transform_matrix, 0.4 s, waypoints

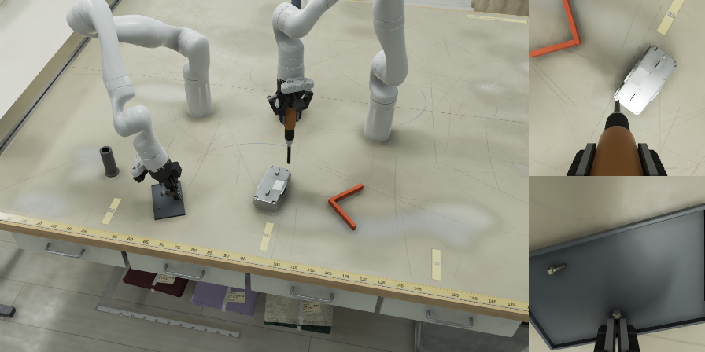R 507 -274 30, -4 27 -96, -99 -16 0, 2. L 349 59 278, 1 1 -100, 47 -88 -1, 36. Camera 1592 259 1328, -68 -15 -72, -21 98 -1
right matrix: 0.150 -0.988 -0.041 0.507 -0.950 -0.155 0.270 -0.274 -0.273 -0.002 -0.962 0.030; gripper: 0.002
left matrix: 0.883 0.469 0.010 0.349 0.468 -0.883 0.015 0.059 0.016 -0.008 -1.000 0.278; gripper: 0.036

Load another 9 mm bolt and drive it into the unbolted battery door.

right matrix: -0.219 -0.972 -0.088 0.506 -0.919 0.175 0.355 -0.273 -0.329 0.159 -0.931 0.056; gripper: 0.000
left matrix: 0.883 0.469 0.010 0.349 0.468 -0.883 0.015 0.059 0.016 -0.008 -1.000 0.279; gripper: 0.000
